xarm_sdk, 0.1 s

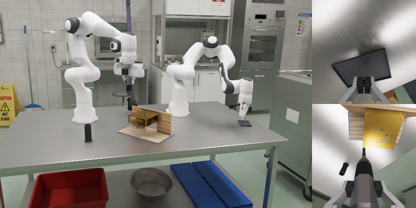R 419 -94 345, 0 -1 -100, 70 71 -1, 33. L 371 739 47, -1 0 -100, -77 64 0, 2. Camera 2079 -363 663, -93 25 -26, 25 97 2
right.set_servo_cartesian([419.5, -94.0, 345.2, -179.5, 0.8, 135.5])
right.set_gripper_position(346)
left.set_servo_cartesian([370.8, 739.1, 47.1, 179.8, -0.3, -129.9])
left.set_gripper_position(19)

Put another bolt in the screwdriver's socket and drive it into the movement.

right.set_servo_cartesian([419.5, -93.9, 346.2, -179.6, 0.7, 135.5])
right.set_gripper_position(0)
left.set_servo_cartesian([376.8, 712.0, 53.0, 177.3, -2.5, -120.3])
left.set_gripper_position(0)
